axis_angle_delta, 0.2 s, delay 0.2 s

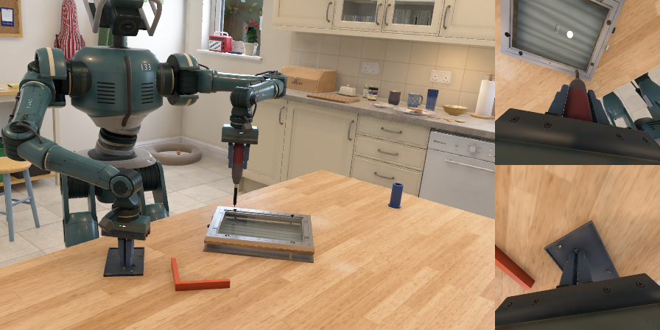R 522 -105 20, 0 0 -100, -57 -82 0, 5. L 355 289 199, 0 -1 -100, -47 -89 1, 35. Base. Camera 1623 -395 614, -84 47 -28, 47 88 7

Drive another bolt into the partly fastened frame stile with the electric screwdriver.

right position: 0.0 0.0 -0.5; rotation: 0.40 -0.87 0.27 0.1; gripper: 0.7
left position: 0.0 0.0 0.1; gripper: 0.1
